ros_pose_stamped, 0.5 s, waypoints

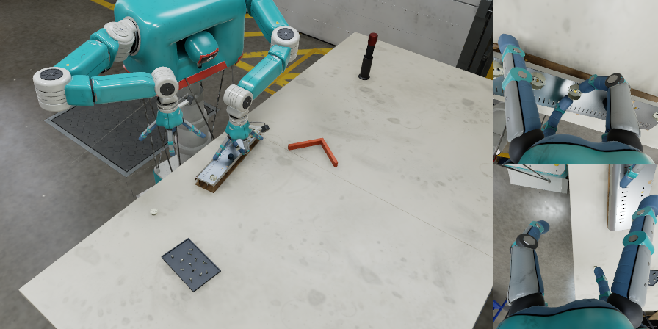R 341 -290 140, 0 0 -100, 80 -59 0, 99, tips 0 -57 125, 95 0 110, 0 56 126, -96 0 108. L 426 -92 38, 0 0 -100, 99 -12 0, 18, tips 0 16 111, 91 0 113, 0 -15 111, -93 0 111. Base. Camera 1307 -829 1091, -54 47 -70, 66 75 0
right_pose: {position: {x: 0.3408, y: -0.2904, z: 0.1398}, orientation: {x: 0.893, y: 0.450, z: 0.000, w: 0.000}}
right_gripper: {position: 0.0993}
right_thumb: {thumb_x: 0.0000, thumb_y: -0.0568, thumb_z: 0.1255}
right_index: {index_x: 0.0951, index_y: 0.0000, index_z: 0.1096}
right_middle: {middle_x: 0.0000, middle_y: 0.0559, middle_z: 0.1258}
right_ring: {ring_x: -0.0960, ring_y: 0.0000, ring_z: 0.1085}
left_pose: {position: {x: 0.4256, y: -0.0916, z: 0.0383}, orientation: {x: -0.750, y: -0.662, z: -0.001, w: 0.000}}
left_gripper: {position: 0.0177}
left_thumb: {thumb_x: 0.0000, thumb_y: 0.0159, thumb_z: 0.1109}
left_index: {index_x: 0.0911, index_y: 0.0000, index_z: 0.1130}
left_middle: {middle_x: 0.0000, middle_y: -0.0151, middle_z: 0.1111}
left_ring: {ring_x: -0.0933, ring_y: 0.0000, ring_z: 0.1112}
base: {forward: 0.0000, left: 0.0000, turn_left: 0.000}

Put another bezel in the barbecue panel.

right_gripper: {position: 0.1261}
right_thumb: {thumb_x: 0.0000, thumb_y: -0.0728, thumb_z: 0.1225}
right_index: {index_x: 0.0963, index_y: 0.0000, index_z: 0.1090}
right_middle: {middle_x: 0.0000, middle_y: 0.0729, middle_z: 0.1228}
right_ring: {ring_x: -0.0961, ring_y: 0.0000, ring_z: 0.1084}
left_gripper: {position: 0.0152}
left_thumb: {thumb_x: 0.0000, thumb_y: 0.0143, thumb_z: 0.1104}
left_index: {index_x: 0.0931, index_y: 0.0000, index_z: 0.1114}
left_middle: {middle_x: 0.0000, middle_y: -0.0142, middle_z: 0.1107}
left_ring: {ring_x: -0.0934, ring_y: 0.0000, ring_z: 0.1113}
base: {forward: 0.0000, left: 0.0000, turn_left: -0.001}
